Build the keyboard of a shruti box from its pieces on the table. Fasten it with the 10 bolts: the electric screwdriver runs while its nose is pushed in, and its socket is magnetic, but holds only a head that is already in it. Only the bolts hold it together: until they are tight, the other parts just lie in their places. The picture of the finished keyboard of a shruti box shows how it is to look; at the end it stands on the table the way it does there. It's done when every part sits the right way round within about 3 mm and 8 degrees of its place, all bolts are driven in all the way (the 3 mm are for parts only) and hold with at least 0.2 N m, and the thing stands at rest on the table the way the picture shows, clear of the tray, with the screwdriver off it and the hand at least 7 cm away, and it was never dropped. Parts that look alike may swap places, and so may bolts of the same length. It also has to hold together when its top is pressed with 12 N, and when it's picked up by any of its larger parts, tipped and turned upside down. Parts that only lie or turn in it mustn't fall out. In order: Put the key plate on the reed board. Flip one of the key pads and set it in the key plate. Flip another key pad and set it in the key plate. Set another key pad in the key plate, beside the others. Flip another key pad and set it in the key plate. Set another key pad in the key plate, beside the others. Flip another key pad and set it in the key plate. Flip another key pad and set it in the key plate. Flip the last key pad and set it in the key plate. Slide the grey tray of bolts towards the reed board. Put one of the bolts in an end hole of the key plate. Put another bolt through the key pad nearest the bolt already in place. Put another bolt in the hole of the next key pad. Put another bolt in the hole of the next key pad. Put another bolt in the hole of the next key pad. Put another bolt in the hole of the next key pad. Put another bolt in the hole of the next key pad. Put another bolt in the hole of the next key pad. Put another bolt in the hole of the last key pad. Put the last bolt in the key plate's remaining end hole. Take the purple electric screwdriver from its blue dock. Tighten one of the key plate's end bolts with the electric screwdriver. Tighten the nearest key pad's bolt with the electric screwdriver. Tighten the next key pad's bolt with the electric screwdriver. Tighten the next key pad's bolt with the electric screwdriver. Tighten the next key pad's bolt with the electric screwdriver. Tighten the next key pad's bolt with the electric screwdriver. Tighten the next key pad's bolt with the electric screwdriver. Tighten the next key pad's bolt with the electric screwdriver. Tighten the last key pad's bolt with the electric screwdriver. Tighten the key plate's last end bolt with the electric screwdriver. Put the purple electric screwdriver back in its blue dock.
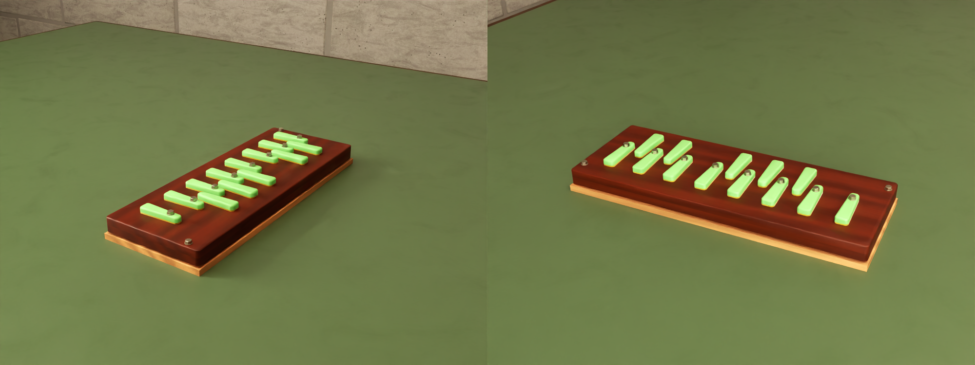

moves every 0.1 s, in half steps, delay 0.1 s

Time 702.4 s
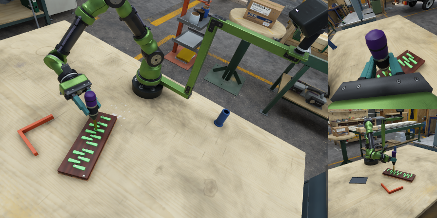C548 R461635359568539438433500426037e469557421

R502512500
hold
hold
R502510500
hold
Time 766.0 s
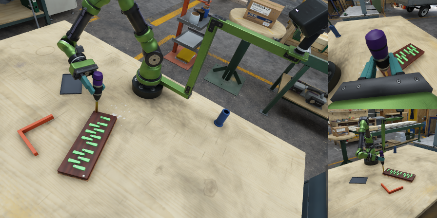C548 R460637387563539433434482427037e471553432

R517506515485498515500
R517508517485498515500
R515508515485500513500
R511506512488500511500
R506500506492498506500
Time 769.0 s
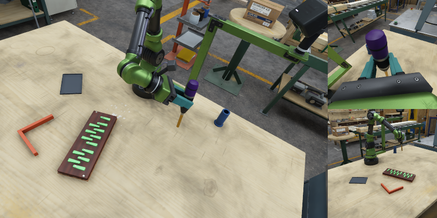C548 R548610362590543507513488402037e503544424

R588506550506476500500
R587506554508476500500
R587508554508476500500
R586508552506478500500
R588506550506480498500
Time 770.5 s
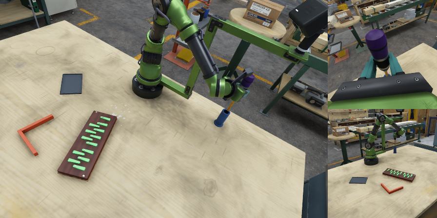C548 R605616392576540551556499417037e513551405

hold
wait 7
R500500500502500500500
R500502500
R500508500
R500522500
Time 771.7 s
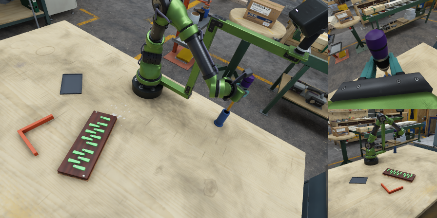C548 R605616391576539551556500417037e513551405

R500536500500498500500
R500548498
R500554498
R500556500
R500552500
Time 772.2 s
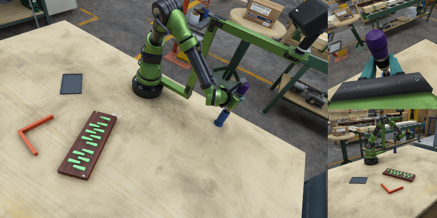C548 R605627391576539552557500418037e513555397

R500544498
R498534498
R498522500
R500514500
R500510500
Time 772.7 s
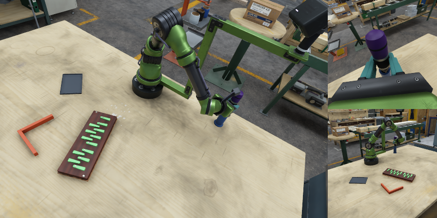C548 R605639391576539552557500418037e515561389

R500508500
R500506498
hold
R502502498
hold
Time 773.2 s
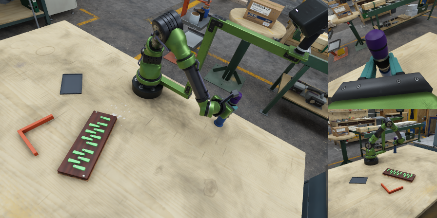C548 R605640391575539553557501418037e515562389

hold
hold
hold
R502502498498502500535
hold
R502502498
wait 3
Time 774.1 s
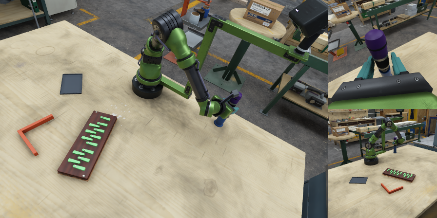C548 R605641391576540552556500417063e515562389

hold
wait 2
R498500500
R494500498
R488500493
R477498485
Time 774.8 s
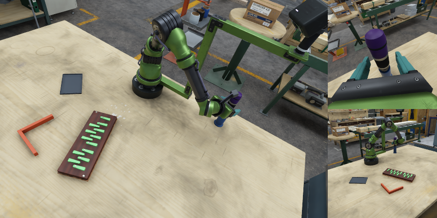C548 R604641391576540552556500417072e514562389

R467494477
R461490472
R455482470
R455476472
R465478478
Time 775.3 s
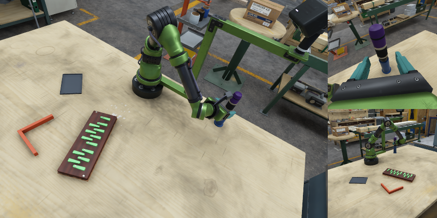C548 R595638385576540551556500417072e509560391

R477484485
R488492491
hold
hold
R500500500
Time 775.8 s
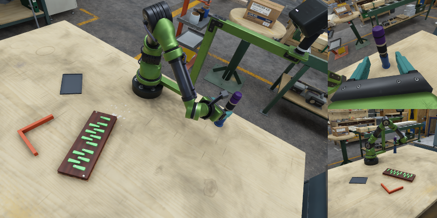C548 R590634381576540552556500417072e507559393

hold
hold
hold
hold
hold
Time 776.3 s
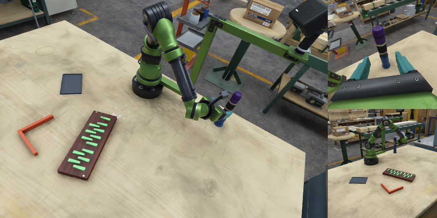C548 R590634381576540552556500417072e507559393

hold
hold
hold
hold
hold
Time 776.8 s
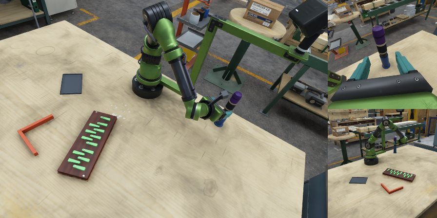C548 R590634381576540552556500417072e507559393

done
